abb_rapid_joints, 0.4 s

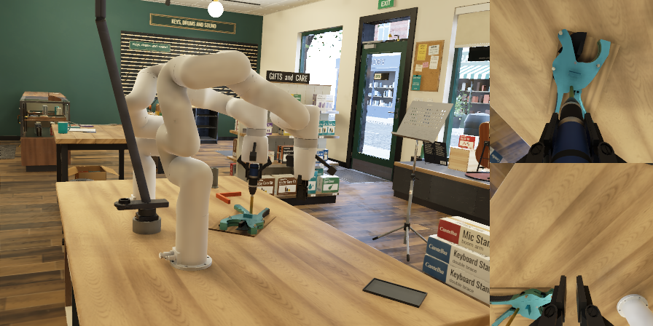R joints 10 -18 -10 139 -3 58 47, 431 -331 961, 1 0 -100, -70 -71 0, 14. L joints -61 -42 89 112 44 75 73, 406 -16 959, -1 0 -100, -87 50 1, 35. Camera -349 -1552 1293, 42 89 -17, 91 -41 6
T_ROB_R: MoveAbsJ [10.0,-17.6,-9.5,139.3,-3.5,57.9,47.4], vmax, fine, tool0;
T_ROB_R: g_MoveTo 13.5;
T_ROB_L: MoveAbsJ [-61.0,-42.3,89.3,112.1,44.2,74.7,73.2], vmax, fine, tool0;
T_ROB_L: g_MoveTo 34.6;

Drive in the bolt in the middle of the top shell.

T_ROB_L: MoveAbsJ [-60.7,-42.6,89.7,113.0,44.8,73.5,72.9], vmax, fine, tool0;
T_ROB_L: g_MoveTo 20.4;
